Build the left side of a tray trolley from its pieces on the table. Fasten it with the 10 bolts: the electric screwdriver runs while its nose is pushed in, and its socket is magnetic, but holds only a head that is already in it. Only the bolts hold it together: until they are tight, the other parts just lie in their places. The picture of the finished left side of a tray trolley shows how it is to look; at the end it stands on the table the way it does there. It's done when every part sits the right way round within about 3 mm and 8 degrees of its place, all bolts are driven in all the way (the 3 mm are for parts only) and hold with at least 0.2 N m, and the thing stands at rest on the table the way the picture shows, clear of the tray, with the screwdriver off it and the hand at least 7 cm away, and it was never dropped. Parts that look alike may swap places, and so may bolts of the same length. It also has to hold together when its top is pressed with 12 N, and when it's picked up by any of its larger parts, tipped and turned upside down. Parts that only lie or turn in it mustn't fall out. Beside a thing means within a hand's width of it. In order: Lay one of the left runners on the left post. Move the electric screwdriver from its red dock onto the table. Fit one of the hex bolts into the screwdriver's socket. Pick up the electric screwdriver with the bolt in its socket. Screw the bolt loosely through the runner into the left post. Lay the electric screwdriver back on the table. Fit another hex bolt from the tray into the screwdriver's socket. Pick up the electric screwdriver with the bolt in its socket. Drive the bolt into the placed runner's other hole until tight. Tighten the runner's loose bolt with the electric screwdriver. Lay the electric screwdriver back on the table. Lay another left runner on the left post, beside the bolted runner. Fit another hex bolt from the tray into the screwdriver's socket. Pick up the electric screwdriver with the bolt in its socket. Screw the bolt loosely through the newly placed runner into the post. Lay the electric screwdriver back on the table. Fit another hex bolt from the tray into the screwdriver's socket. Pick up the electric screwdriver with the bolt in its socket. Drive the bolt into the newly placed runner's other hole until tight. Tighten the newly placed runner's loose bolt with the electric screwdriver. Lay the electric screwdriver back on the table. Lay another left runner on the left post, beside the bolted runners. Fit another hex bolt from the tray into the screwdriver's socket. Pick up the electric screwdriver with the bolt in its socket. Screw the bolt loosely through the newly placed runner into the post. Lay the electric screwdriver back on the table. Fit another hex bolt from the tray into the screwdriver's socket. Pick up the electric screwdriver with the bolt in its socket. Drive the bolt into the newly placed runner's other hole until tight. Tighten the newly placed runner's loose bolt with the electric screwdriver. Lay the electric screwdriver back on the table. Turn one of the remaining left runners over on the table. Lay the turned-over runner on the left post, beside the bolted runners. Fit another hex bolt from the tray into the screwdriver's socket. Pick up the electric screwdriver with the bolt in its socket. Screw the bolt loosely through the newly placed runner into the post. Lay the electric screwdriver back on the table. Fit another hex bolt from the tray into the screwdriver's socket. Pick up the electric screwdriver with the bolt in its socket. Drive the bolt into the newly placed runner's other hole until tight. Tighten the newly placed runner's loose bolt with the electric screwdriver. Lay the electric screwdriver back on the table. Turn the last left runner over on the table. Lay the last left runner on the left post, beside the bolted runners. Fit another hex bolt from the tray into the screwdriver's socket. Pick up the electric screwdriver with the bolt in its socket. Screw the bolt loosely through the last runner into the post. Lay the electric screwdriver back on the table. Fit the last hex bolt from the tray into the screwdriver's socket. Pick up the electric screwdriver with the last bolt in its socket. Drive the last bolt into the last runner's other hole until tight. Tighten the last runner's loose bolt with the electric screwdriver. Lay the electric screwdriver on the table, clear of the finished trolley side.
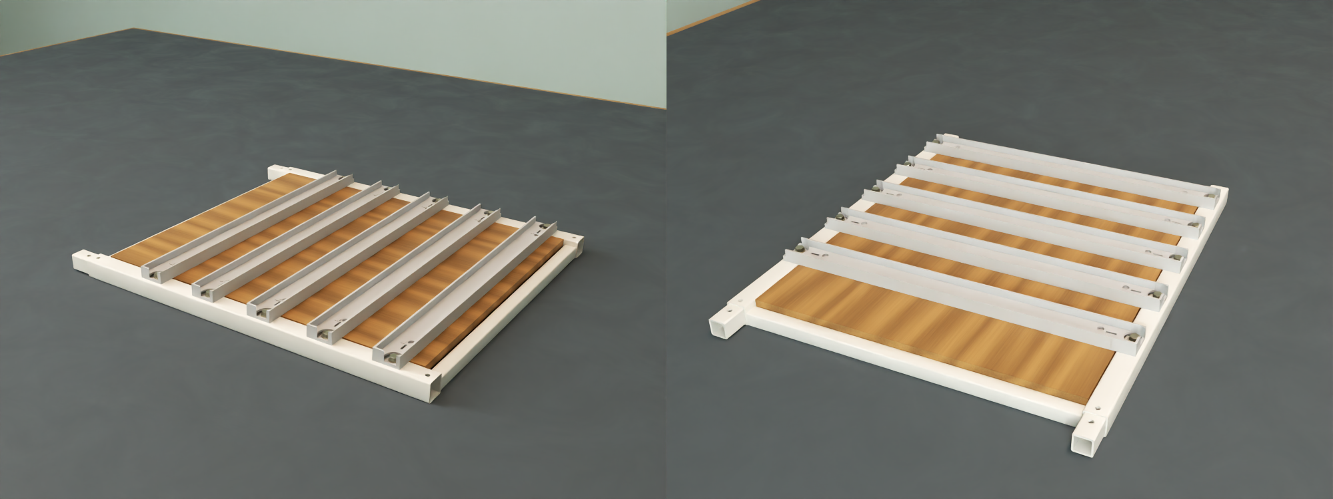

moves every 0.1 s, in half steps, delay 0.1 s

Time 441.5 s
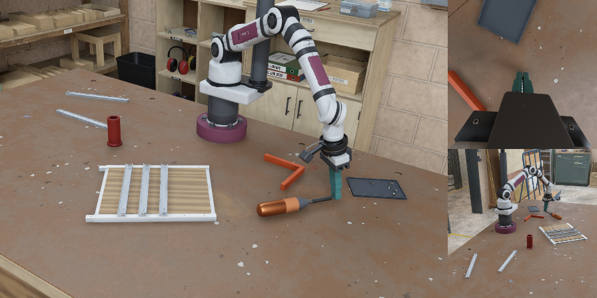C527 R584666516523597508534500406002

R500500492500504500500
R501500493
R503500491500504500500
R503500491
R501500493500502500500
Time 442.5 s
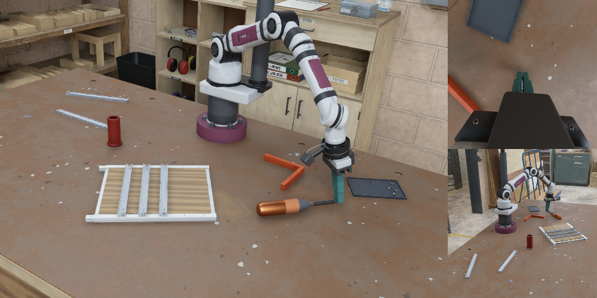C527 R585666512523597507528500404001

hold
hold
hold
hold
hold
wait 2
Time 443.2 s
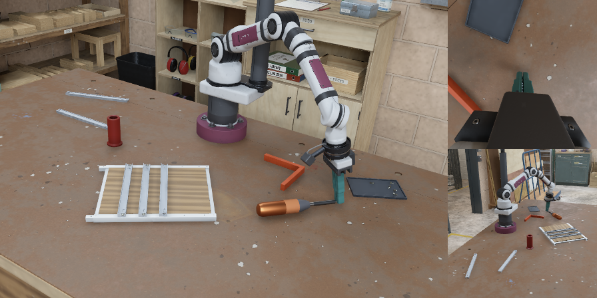C527 R585666512523597507528500404001

hold
hold
hold
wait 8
R499500499
R497500500500500500514
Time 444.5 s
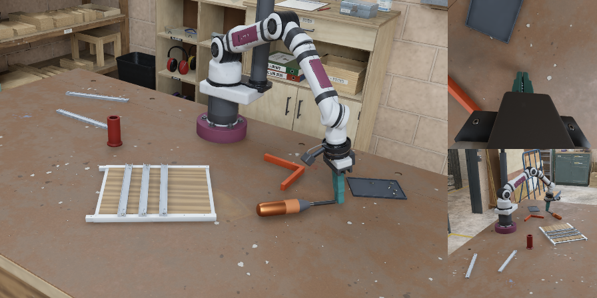C527 R585666512523597507528500404001

R496500499500500500510
hold
hold
hold
hold
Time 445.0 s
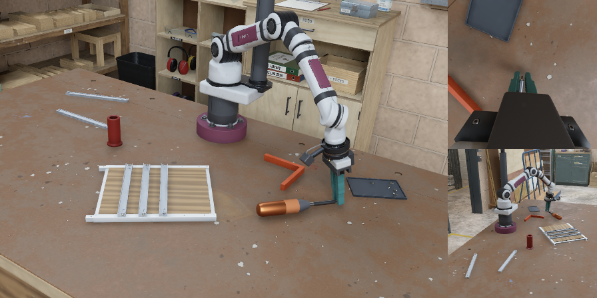C527 R585666511523597507528500404011

hold
hold
hold
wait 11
R504498501
R513496504
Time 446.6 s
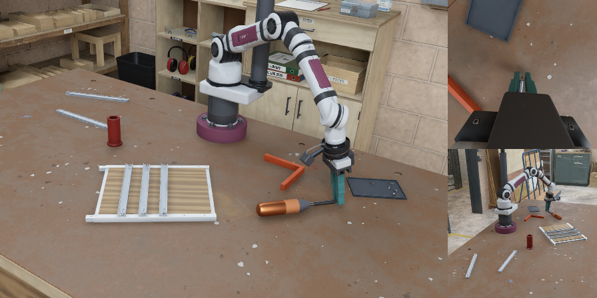C527 R585666511523597507528500404011

R514488505501506499540
R507468504508520497540
R497450503515534495540
R483452501521548492535
R472464504524556492500
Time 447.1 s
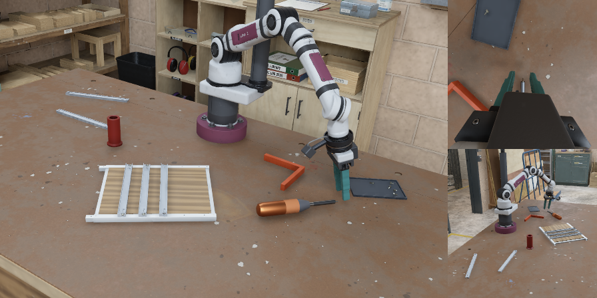C527 R586659512527596509510507401047

R466478510528558493500
R464488513530558495500
R464492515532556495500
R465496517532556495500
R467498518534556496500
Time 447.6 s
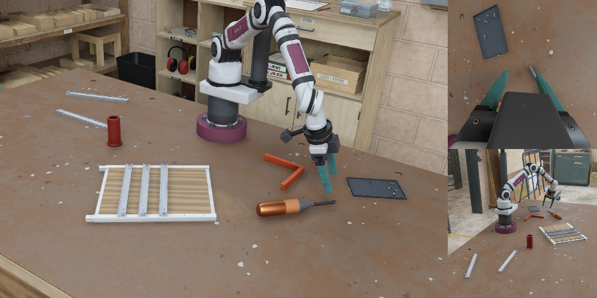C527 R577654515541590516460533415060

R465498520535554497500
R465496520535552497500
R467498515537552499500
R468498514538552497500
R469498510541552497500
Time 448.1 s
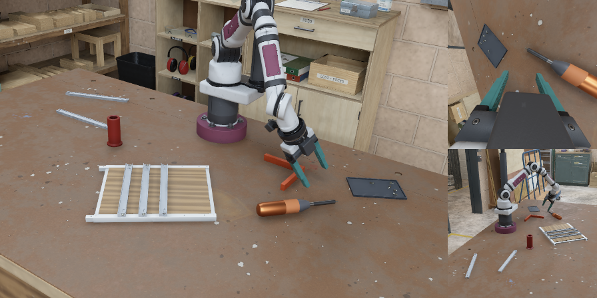C527 R568653519553582520428556460060

R470498502542550498500
R473498497542548498500
R476498488542546498500
R479498478544546500500
R482498472545546498500
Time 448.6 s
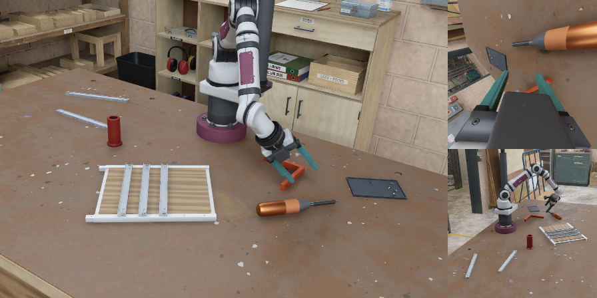C527 R560653518565572524424562519060

R486496468545544498500
R489496465547542500500
R489498462547542500500
R486500462548542498500
R483500462548540498500
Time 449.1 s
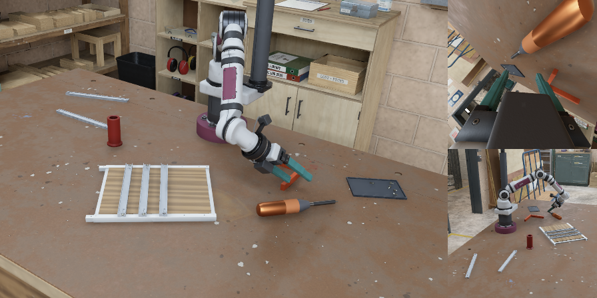C527 R556652509575561525443541571060

R480502463550538500500
R480508468548534498500
R481520479541528497500
R485528489531522499500
R491526495517514499500
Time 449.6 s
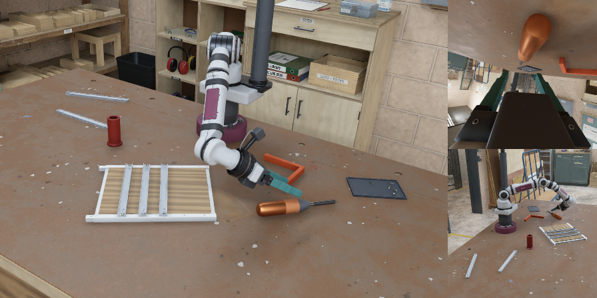C527 R551655501584549525469505595060

R497518497506506500500
hold
R500502500500500500500
hold
hold
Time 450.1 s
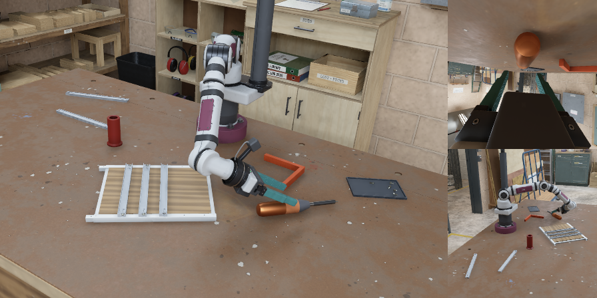C527 R550658501585547524473500596060

hold
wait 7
R500506500
R499516501
R499526501500500500490
R500534500
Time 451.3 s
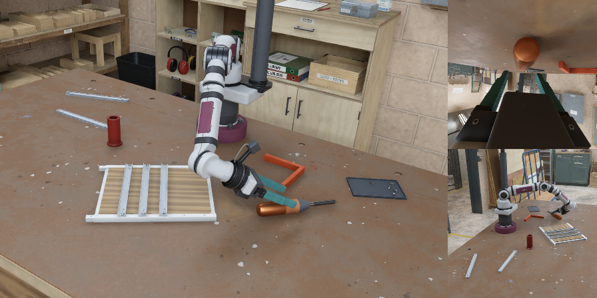C527 R550661501585547524473500596060

R501536501
R501530501
R500522500
R499514499
hold
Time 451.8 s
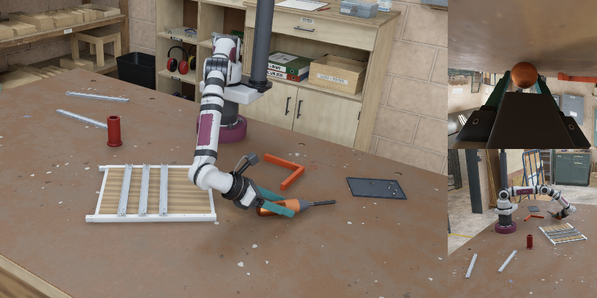C527 R550668501585547524472500596050

R500502500
hold
hold
R500500500500500500460
R500500500500500500460
R500500500500500500460
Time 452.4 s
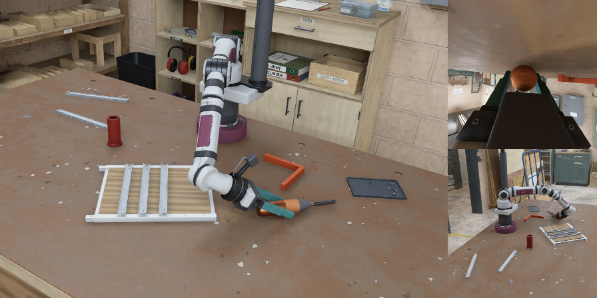C527 R550668501585547524473500596037

R500500500500500500463
hold
hold
hold
hold
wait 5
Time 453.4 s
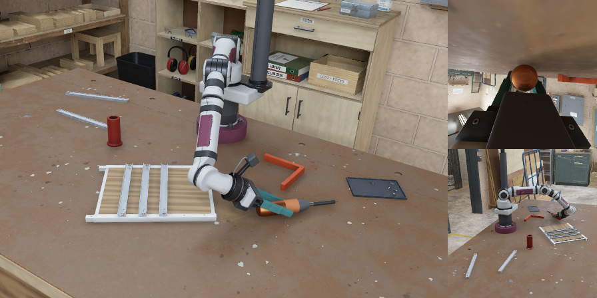C527 R550668501585547524473500596037

hold
hold
hold
hold
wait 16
R500494500
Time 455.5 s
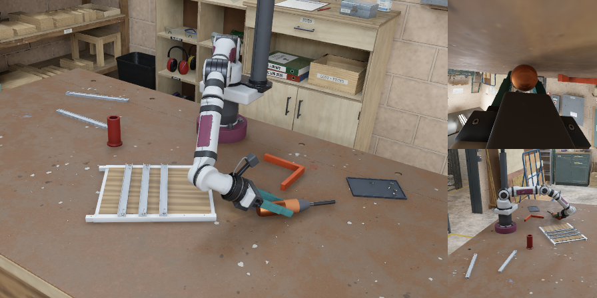C527 R550668501585547524473500596037

R500484500
R500464500500502503500
R499446499502502504500
R496430499503504508500
R494416500505508513500
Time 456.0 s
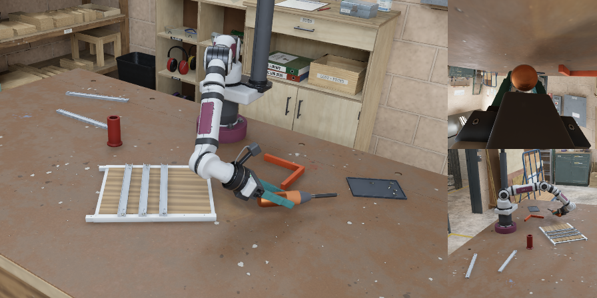C527 R550658501583551522475499597037

R492408500508510515500
R489404500508512518500
R482404502508514521500
R475406504509516525500
R461412507512518528500
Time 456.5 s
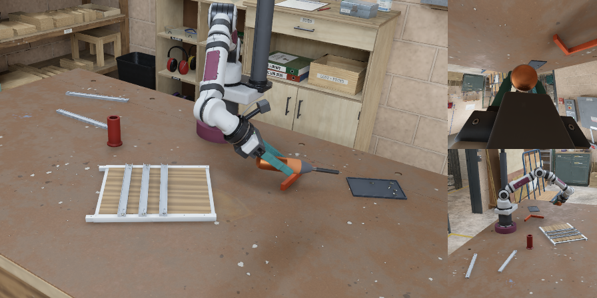C527 R546634502574565515489489599037

R448420512514522529500
R433442517515526533500
R417462524517528538500
R409480530518530539500
R409494533518532539500
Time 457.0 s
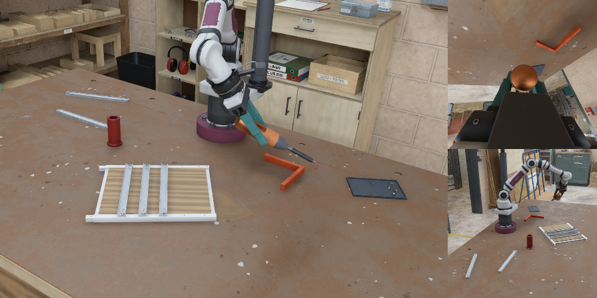C527 R527620507553585510519477595037

R409500536518532539500
R408502540521534539500
R411500543521534539500
R411500546521534539500
R414500548521534539500
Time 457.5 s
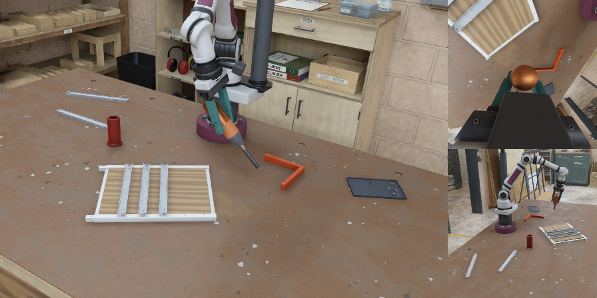C527 R503621518523596514556475579037

R414498551523534537500
R414496557521534536500
R414496560521534536500
R419498564523532537500
R422498566521532536500
